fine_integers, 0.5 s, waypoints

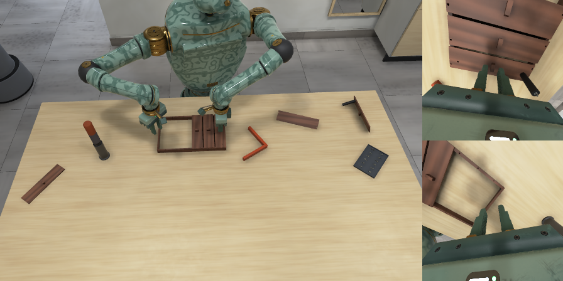R 435 -332 119, 1 0 -100, 57 -82 0, 26. L 457 -52 53, -1 0 -100, -97 26 1, 22. Base. Camera 1290 -331 1190, -55 16 -82, 29 96 -1
43498,-33206,11873,-29949,-9464,-120,2633,45685,-5191,5340,19079,-24878,-50,2164,0,0,0

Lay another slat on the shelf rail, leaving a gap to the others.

43503,-33202,11869,-29949,-9464,-133,2633,45329,12346,10148,19077,-24883,-58,2564,-3,-7,5
